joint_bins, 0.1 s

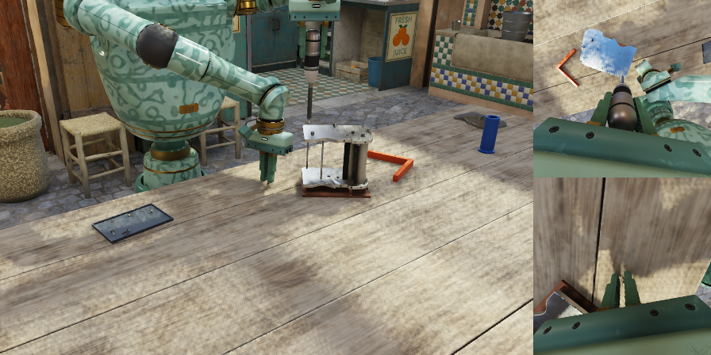R joints 89 -9 -117 70 109 -79 172, 441 68 22, 3 -8 -100, -92 -40 0, 9. L joints 109 39 -84 103 145 -125 79, 472 173 329, 0 -1 -100, -50 -87 1, 35. Torso joints 306. Base. Camera 1385 -598 553, -74 52 -42, 57 82 0

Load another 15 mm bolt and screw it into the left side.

128 128 128 128 128 128 128 22 128 128 128 129 127 129 128 1 128 128 128 128
